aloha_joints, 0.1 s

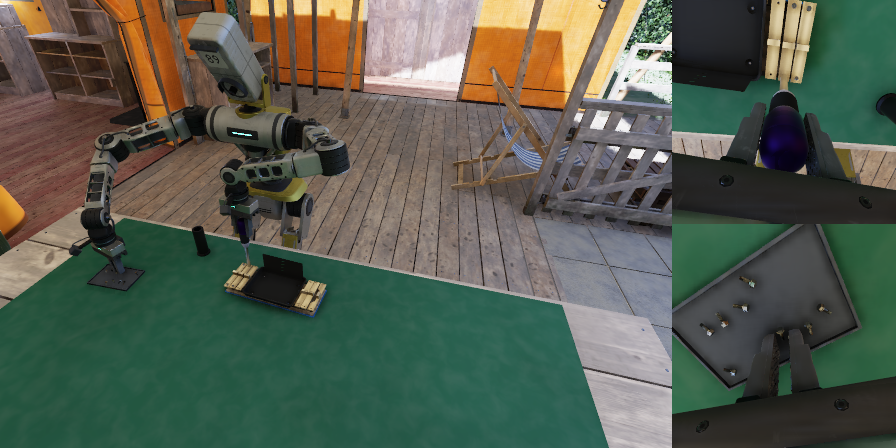R joints 76 48 -103 76 -94 66 42, 493 -317 17, 0 0 -100, -21 -98 0, 11. L joints 103 36 -107 121 -86 77 77, 350 105 179, 0 0 -100, -11 -99 0, 35. Torso joints 406. Base. Camera 1111 638 852, -78 -23 -59, -30 95 2
[1.802, 0.630, -1.865, 2.119, -1.496, 1.337, 1.340, 0.31, 1.334, 0.841, -1.795, 1.332, -1.640, 1.152, 0.735, 0.10, 0.406, 0.000, 0.000, 0.000]

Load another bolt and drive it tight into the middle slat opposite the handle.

[1.795, 0.628, -1.870, 2.115, -1.502, 1.332, 1.339, 0.00, 1.334, 0.840, -1.794, 1.330, -1.639, 1.153, 0.740, 0.10, 0.406, 0.000, 0.000, 0.000]
